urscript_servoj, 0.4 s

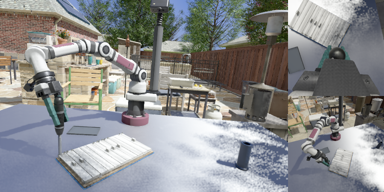R joints 38 60 45 -7 103 -146, 472 -236 156, 14 41 -90, 95 -31 0, 31. Camera 1064 57 396, -98 -1 -21, -3 100 7
servoj([0.6556, 1.0417, 0.7797, -0.1291, 1.7953, -2.5442])
rq_move(156)

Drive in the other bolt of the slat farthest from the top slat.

servoj([0.6546, 1.0469, 0.7910, -0.1204, 1.7745, -2.5412])
rq_move(255)
